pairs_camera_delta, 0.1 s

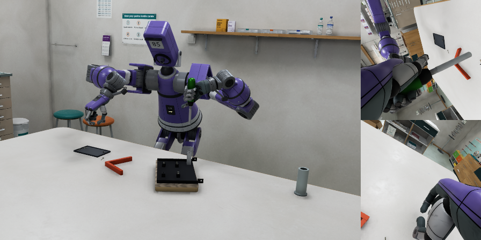R -375 25 1587, -6 97 22, -77 10 -63, 3, tips 18 34 106, 18 60 107, 7 43 73, -10 40 65. L 18 -82 1534, -52 49 -70, 82 7 -57, 0, tips 66 -95 79, 21 -31 72, 5 -28 60, -10 -25 54. Base. Camera 1324, 4 -97 -23

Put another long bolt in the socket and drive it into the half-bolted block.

R: position x=-9 y=+21 z=-25 rotation rx=-1.5 ry=+15.3 rz=+4.8 grip=+1 thumb thumb_x=+0 thumb_y=-1 thumb_z=+1 index index_x=+0 index_y=+1 index_z=+1 middle middle_x=-1 middle_y=+0 middle_z=+1 ring ring_x=+0 ring_y=+0 ring_z=+1 | L: position x=+0 y=+0 z=+0 rotation rx=+0.2 ry=+0.1 rz=-0.1 thumb thumb_x=-1 thumb_y=+0 thumb_z=+1 index index_x=+1 index_y=+0 index_z=-6 middle middle_x=+0 middle_y=-4 middle_z=-2 ring ring_x=-1 ring_y=-4 ring_z=-4 | base forward=+0 left=+0 turn_left=+0.0
